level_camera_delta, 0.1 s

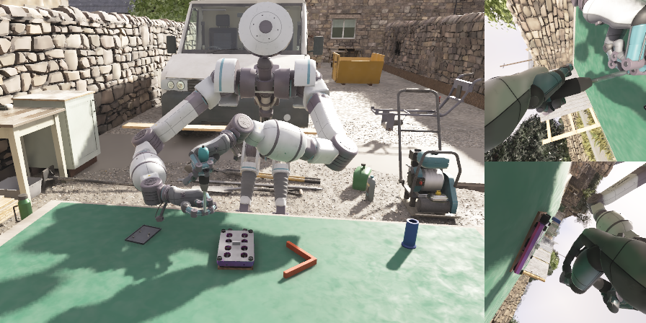R -120 561 1103, 46 1 -89, 89 -7 46, 0, tips 26 51 132, 28 65 135, 9 55 82. L -113 416 1043, 6 41 -91, 100 3 8, 0, tips 83 -119 98, 31 -41 94, 8 -40 76. Base. Camera 689, 0 33 95, 100 0 0

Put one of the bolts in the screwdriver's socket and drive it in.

R500501500500500500500t499502499i500498499 L500497501500500500500t500501500i500500492m499495496 B500500500
